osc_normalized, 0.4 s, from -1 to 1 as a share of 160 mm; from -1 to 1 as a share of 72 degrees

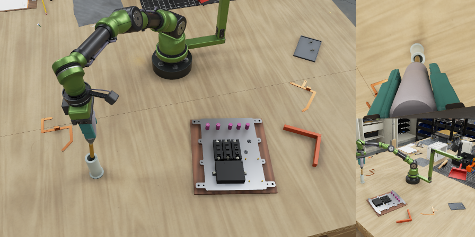R 441 -338 251, 3 3 -100, 99 -16 3, 40. Camera 1047 -240 1033, -59 15 -79, 24 97 0

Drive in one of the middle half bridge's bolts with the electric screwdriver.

[-0.011, 0.337, 0.019, 0.010, -0.001, -0.026, 0.36]
